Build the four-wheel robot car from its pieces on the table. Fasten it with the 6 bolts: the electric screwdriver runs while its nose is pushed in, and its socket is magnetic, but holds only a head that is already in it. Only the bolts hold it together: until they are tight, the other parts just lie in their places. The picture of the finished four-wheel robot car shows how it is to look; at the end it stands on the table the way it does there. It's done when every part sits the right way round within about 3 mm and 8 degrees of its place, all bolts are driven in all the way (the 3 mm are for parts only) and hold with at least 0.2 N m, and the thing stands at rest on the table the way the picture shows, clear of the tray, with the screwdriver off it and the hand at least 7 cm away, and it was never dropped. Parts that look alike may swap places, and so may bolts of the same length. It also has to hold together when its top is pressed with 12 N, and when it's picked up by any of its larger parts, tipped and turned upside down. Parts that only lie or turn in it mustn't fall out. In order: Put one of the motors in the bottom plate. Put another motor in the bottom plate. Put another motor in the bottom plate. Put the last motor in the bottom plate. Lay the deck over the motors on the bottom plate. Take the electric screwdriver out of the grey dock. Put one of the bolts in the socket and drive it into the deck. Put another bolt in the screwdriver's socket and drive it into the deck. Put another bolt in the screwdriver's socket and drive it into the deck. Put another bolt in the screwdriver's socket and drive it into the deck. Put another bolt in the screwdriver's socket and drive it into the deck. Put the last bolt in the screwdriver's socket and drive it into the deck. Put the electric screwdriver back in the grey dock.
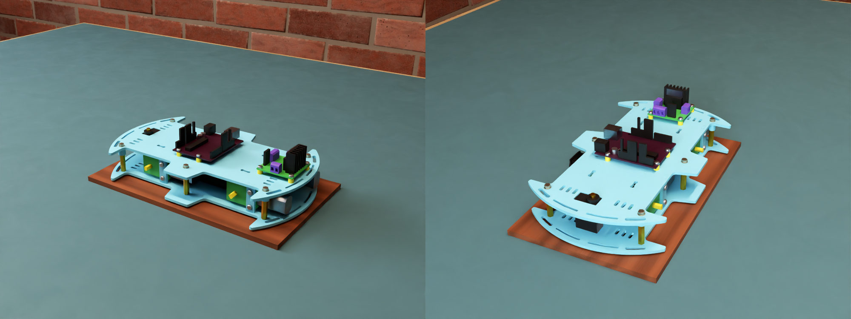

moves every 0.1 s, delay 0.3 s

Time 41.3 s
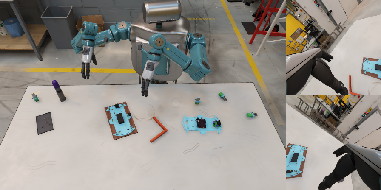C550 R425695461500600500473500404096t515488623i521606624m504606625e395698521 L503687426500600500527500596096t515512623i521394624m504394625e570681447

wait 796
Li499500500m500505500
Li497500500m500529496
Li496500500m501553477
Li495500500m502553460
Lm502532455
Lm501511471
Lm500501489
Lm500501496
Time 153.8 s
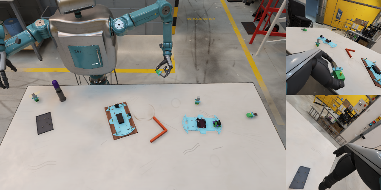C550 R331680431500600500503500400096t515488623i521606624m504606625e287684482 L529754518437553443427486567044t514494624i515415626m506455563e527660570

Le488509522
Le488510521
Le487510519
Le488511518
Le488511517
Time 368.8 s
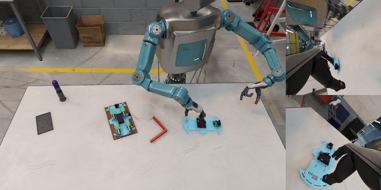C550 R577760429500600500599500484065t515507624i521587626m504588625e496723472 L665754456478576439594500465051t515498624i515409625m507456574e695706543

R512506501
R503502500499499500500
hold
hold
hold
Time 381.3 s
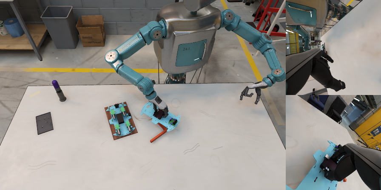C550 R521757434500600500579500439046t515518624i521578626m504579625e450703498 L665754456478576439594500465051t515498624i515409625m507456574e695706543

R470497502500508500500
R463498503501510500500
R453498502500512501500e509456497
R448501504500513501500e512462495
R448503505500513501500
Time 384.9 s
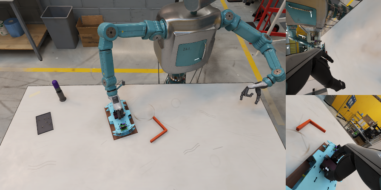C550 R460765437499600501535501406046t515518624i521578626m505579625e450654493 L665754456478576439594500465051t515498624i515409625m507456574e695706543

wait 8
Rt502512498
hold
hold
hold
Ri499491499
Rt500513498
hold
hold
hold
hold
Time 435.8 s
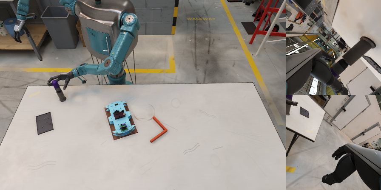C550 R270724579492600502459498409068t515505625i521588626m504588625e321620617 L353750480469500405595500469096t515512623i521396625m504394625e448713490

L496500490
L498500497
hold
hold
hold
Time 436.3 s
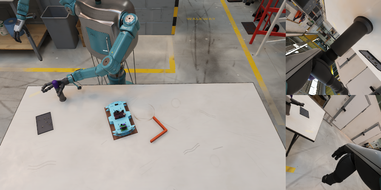C550 R270724579492600502459498409068t515505625i521588626m504588625e321620617 L348749465469500405595500469096t515512623i521396625m504394625e447711489

Lt501499500i500502501
Lt505485504i500529502m500514500
Lt512462502i500559483m501545489
Lt514441491i499560452m501562461
Lt513439477i498531439m501548442
Lt509460478i499505459
L500500500i501497484m500504479
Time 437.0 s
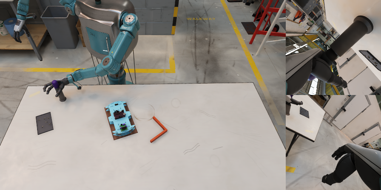C550 R270724579492600502459498409068t515505625i521588626m504588625e321620616 L347749465469500405595500469039t523488627i522443619m505425620e447711489

Lt501490490i501494489m500500491
Lt500491491i501495486m500500490
L499499502t499491491i501493487m500499489
L499491503t499492494i501494484m500499488e499494497
L499481503t500492495i501492485m500498487
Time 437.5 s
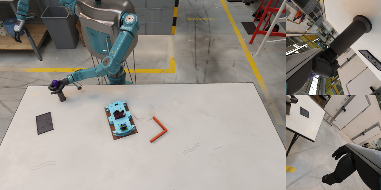C550 R270724579492600502459498409068t515505625i521588626m504588625e321620616 L348749464469500405595499469000t535440605i520461575m505461576e447710489

L499470502t500494496i501492483m500498486
L500463500t500493496i501491484m500497485
L499460499i501491482m500497484e502477489
L498459500i501491483m500496483
L499462500t500492496i501492481m500495482
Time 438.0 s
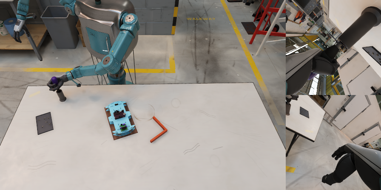C550 R270724579492600502459498409068t515505625i521588626m504588625e321620616 L348741465468500405595499468000t534437601i520462574m505462574e448707486

L499467500i501491482
L499481500m500494482
L500492500t499491495i501491482
Lt499490495m500494482
Lt499490494i501491481
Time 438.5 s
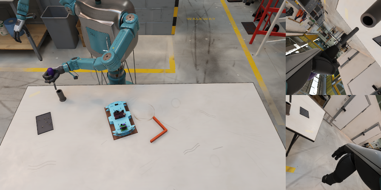C550 R270724579492600502459498409068t515505625i521588626m504588625e321620617 L347724465469500405595499469000t535437602i520462574m506463573e450696481

Lm500494481
Lt498489493
Li501491480
Lt498489493m500494480
L500500500501500500500t498488492i501492480
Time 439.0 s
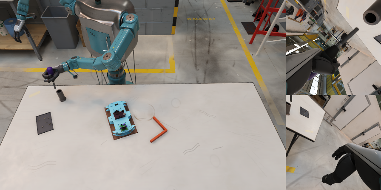C550 R270724579492600502459498409068t515505625i521588626m504588625e321620617 L348722465469499405595500469000t535437603i520463573m505463572e450695481

Le498496499
Li501492479m500494480
Lt498488491m500494479
L500499500t498487491
Lm500494479
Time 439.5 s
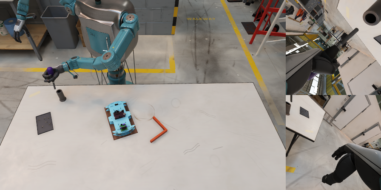C550 R270724579492600502459498409068t515505625i521588626m504588625e321620616 L347722465469500405595500469000t535436603i520463573m505464572e450695481

Li501491479
hold
Li501491479
hold
hold
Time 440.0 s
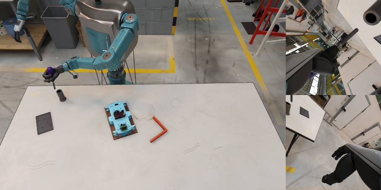C550 R270724579492600502459498409068t515505625i521588626m504588625e321620616 L347722465469500405595500469000t535436603i519464572m505464572e450694481

Lm500494478
hold
Li502491479
hold
Lt498488491m501494478
hold
hold
Lt498488492
hold
hold
Lt498488493
hold
hold
Lt497488492m500494478
Li501490479
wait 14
Lt498488492
hold
hold
Li502490480
hold
hold
Lm501494478
hold
hold
hold
Li501490480
hold
hold
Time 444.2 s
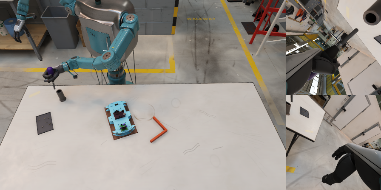C550 R270724579492600502459498409068t515505625i521588626m504588625e321620616 L347722465469500405595500469000t535436603i520464572m506465571e450695481

Lm500494478
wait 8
L500496500
L501491500
L502488500
L501488500
L500491500
L500495500
Li502490480
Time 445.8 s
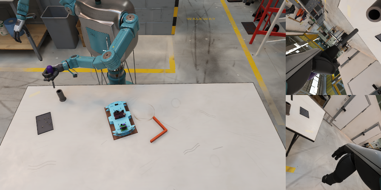C550 R270724579492600502459498409068t515505625i521588626m504588625e321620616 L348719465469500405595500469000t535436603i520464572m505465571e450693480

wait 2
Lt497488493 B500500501
B503501508
B510503520
Lt497488492 B516506535
B522508548
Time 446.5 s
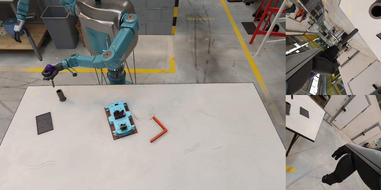C550 R270724579492600502459498409068t515505625i521588626m504588625e321620616 L348717465469500405595500469000t535437603i520464572m505465571e451692480

Lt498488492 B527509559
Lt498488492 B530511566
Lm501494478 B531512570
B531512571
B531511569
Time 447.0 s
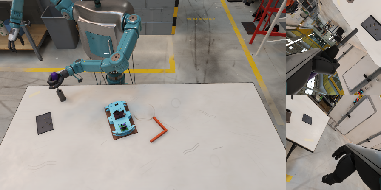C550 R272724545491600501472498404068t515505625i521588626m504588625e318620590 L366717444483500401599500483000t535437604i520464572m505465571e466692474

B528511564
B524509555
B520507544
B514505531
Lt498488491 B507502516
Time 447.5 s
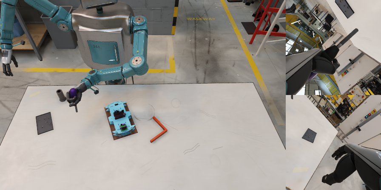C550 R289724487492600499498499400068t515505625i521588626m504588625e321620542 L406717414509500400600500509000t535437604i520464572m506465571e494692468

Lm500494478
hold
Lt499489492i501490481
hold
hold
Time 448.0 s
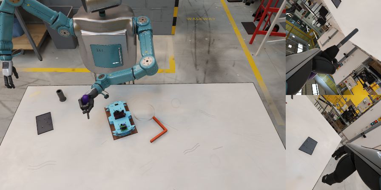C550 R299724466491600498509499400068t515505625i521588626m504589625e326620524 L423717405519500402598500519000t535436603i520465572m506465571e506692468

Lt498489493
Lt498489494
hold
hold
Lt498489493
hold
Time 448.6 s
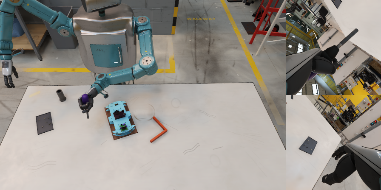C550 R299724467492600498508498400068t515505625i521588626m504589625e326620524 L423717406519500402598500519000t536436603i520465572m505465571e505692468

hold
hold
Lm500494479
hold
hold
hold
hold
hold
hold
Lm501494479
hold
hold
hold
hold
hold
Lt498489492
hold
hold
Lt498489493
hold
hold
hold
Lm500494479
hold
hold
hold
hold
hold
hold
Li502490481
hold
hold
hold
hold
hold
hold
hold
hold
Li501490481
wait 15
Ri499501500m500498500
Rt500495500i498506500m500486496
Rt500489500i496512500m501464478
Rt500485499i495515498m502460460
Rt500488498i496511498m501473457
Rm501490471
Rt500497499 Lm501493480
hold
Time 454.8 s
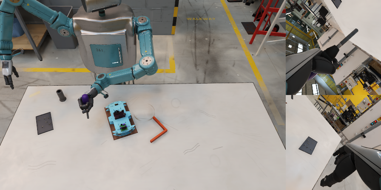C550 R299724466492600498508498400067t515497625i518598626m505562612e326620524 L423717406519500402598500519000t536436603i520465572m505465571e505692468

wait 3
Rm500500499
hold
hold
Li502490482
R498504496499498502500t500511502i500495502e493506505
R494511487498496505500t501516502i500489502e480517512 Lm500494480
R490519477497493509500t500516498i500489501
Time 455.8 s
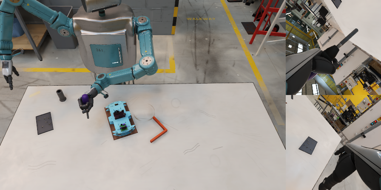C550 R299724466492600498508498400072t515488623i515606624m506544574e326620524 L423717406519500402598500519000t536436603i520464572m506465571e505692468

R487525469496491512500t500511494i500488498
R487529464497490514500t500510487i500489492
R488530462497490514500t501510485i500487485
R492531463499490513500t501510488i501489485
R497532465502490511500t501512493i501491490
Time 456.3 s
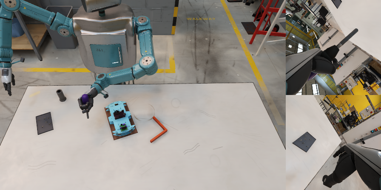C550 R294733456479597491520496402045t515507621i515590624m506544574e315631528 L423717406519500402598500519000t536436603i520464572m505465571e505692468

R503533470504490507500t501510497i501491496
R513535476506488502500t501512499i501491499
R522535482507485497500t501508500i502488500
R529533487506484493500i501495500
R532529492505484491500i500495500
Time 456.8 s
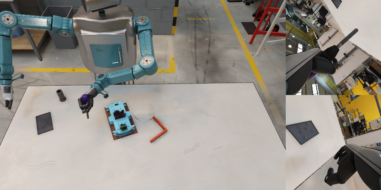C550 R292750438464592489538504407019t517524606i517572608m506544574e307651516 L423717406519500402598500519000t536436603i520464572m505465571e505692468

R533524496504484490500t500498500i500499499
R533520497502484489500t499496499i500495499m500500499
R534518498501484489500t500500499i501493498m500500497 Li501490481
R534516500500485489500t500503498i501492498
R531513500499486490500m500500497
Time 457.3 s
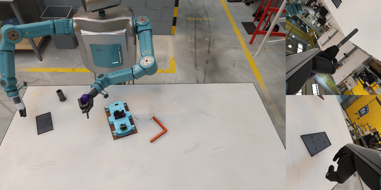C550 R309765433479597490563506423009t518529607i518564608m506544574e317658493 L423717406519500402598500519000t536436603i520464572m505465571e505692468

R525509500499489492500t500504499m500500497
R514505500500494495500t500502502i499505502m500500503
Rt500501502m500499504
hold
Rm500500502
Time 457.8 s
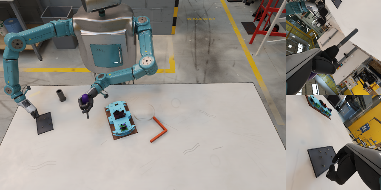C550 R324772433498599487579494439003t517532605i519556606m506544570e320667487 L423717406519500402598500519000t536436603i520464572m505465571e505692468

hold
hold
hold
hold
hold
hold
hold
hold
hold
hold
hold
hold
hold
hold
hold
hold
hold
hold
hold
hold
hold
hold
hold
Li502490482
hold
hold
hold
hold
hold
Li501490482
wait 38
Li502490482
hold
hold
hold
hold
hold
hold
hold
hold
hold
hold
hold
hold
hold
hold
hold
hold
hold
Li501490481
hold
hold
Lm500493480
hold
hold
hold
hold
hold
hold
hold
hold
Lm501493480
hold
hold
hold
hold
hold
hold
hold
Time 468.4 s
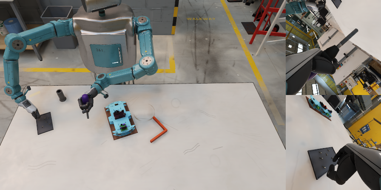C550 R325772433500599487580493441004t517533607i518561608m506543574e320668487 L423717406519500402598500519000t536436603i520464572m506465571e505692468

Li502490482
hold
hold
hold
hold
Lm500493480
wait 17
Li501490481
hold
hold
hold
hold
hold
hold
hold
hold
R498499500499501500500
R494498501498502501500
R487495501497504501500
R480493501496506502500
R474492503495508502500
R470491505494509502500
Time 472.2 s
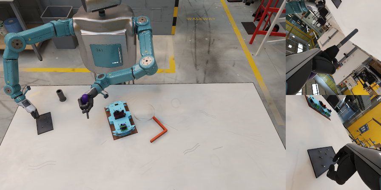C550 R324772433499599486579492439004t517533607i518561608m506543574e319668488 L423717406519500402598500519000t536436603i520465572m505465571e505692468

R466491508493511503500
R463492511493513503500
R463495514493515502500
R465498517493516501500 Li502490482
R469502521493517500500
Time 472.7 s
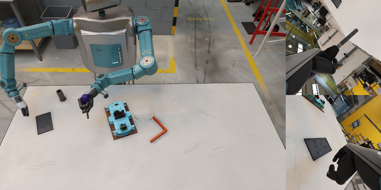C550 R308767435492597476568488428004t517533607i518561608m506543574e312666498 L423717406519500402598500519000t536436603i520465572m505465571e505692468

R474507523493517499500
R481513522494517498500
R485517519496518498500
R489520514498518497500
R495523510500518496500
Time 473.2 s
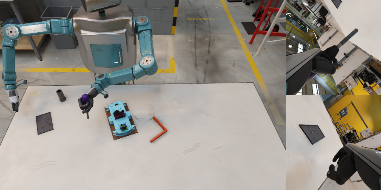C550 R291768444483593468544478413004t517533607i518561608m506543574e302672520 L423717406519500402598500519000t536436603i520464572m505465571e505692468

R501526505504517496500
R503523499508512499500e513549518
R504516492511504503500e514543505
R509510490513495504500e513536495
R517506488513488502500e513530488 Li501490482
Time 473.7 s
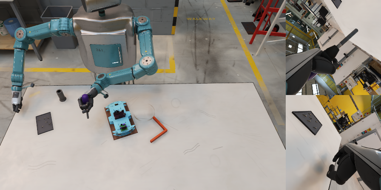C550 R287779450480594474515477404004t517533607i518561608m506543574e301693540 L423717406519500402598500519000t536436603i520464572m505465571e505692468

R526502486512484499500e514527484
R534498484509480497500e514525481
R538494483506477496500e513522480
R539490483503476495500e513518479
R538487483501476494500e512515479
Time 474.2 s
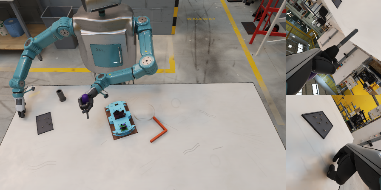C550 R295784445478597492525498403004t517533606i518561608m506543574e309712537 L423717406519500402598500519000t536436603i520464572m505465571e505692469

R536486485499478494500e512512479
R532486487498480495500
R526485489497483496500e508506485
R520489492497486497500
R513492494497491497500
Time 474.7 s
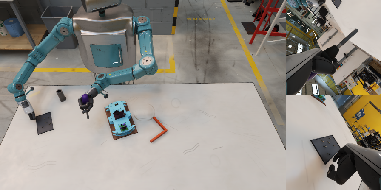C550 R317778436491599490565498424004t517533606i518561608m506543574e316721527 L423717405519500402598500519000t536436603i519464572m505465571e505692468

R507495497499495498500
hold
hold
hold
hold
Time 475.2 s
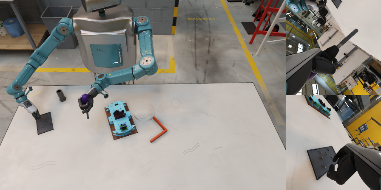C550 R326773432498599485578492438004t517533606i518561608m506543574e318723521 L423717406519500402598500519000t536436603i519464572m505465571e505692468

hold
R500501501
R499507501 Li502490482
R499514501
R499518500
R499519500499500501500
R500516501
R501513501
